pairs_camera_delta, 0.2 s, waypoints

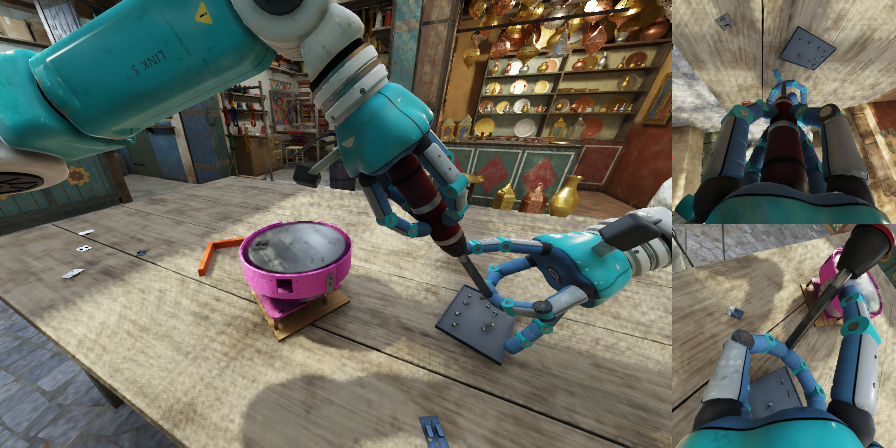R 186 93 275, -84 48 24, 12 -26 96, 0, tips 0 -5 111, 75 0 122, 0 5 111, -75 0 122. L 99 -11 230, 62 71 32, -36 -10 93, 23, tips 0 18 123, 18 0 122, 0 -18 122, -18 0 122. Base. Head 7 25. Camera 323, 0 -91 -42

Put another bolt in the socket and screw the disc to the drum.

R: position x=+1 y=+0 z=+0 rotation rx=+0.0 ry=+0.0 rz=+0.0 thumb thumb_x=+0 thumb_y=+7 thumb_z=-6 index index_x=+0 index_y=+0 index_z=+0 middle middle_x=+0 middle_y=-10 middle_z=-8 ring ring_x=+0 ring_y=+0 ring_z=+0 | L: position x=+1 y=+0 z=+0 rotation rx=+1.4 ry=+1.4 rz=+0.6 grip=-15 thumb thumb_x=-1 thumb_y=-22 thumb_z=-13 index index_x=-33 index_y=-5 index_z=-24 middle middle_x=-2 middle_y=+35 middle_z=-26 ring ring_x=+34 ring_y=-5 ring_z=-25 | base forward=+0 left=+0 turn_left=+0.0
